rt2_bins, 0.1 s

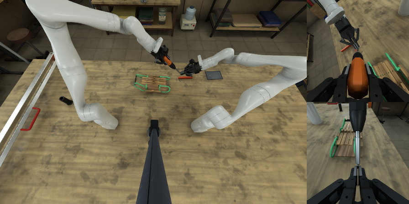R 478 -225 120, 0 81 -58, 100 0 0, 2. L 477 -70 252, 2 -68 -73, -84 39 -38, 33. Camera -101 2 803, 40 1 -91, 3 -100 0

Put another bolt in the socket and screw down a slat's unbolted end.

0 128 128 129 120 128 128 254 128 128 128 128 128 128 186
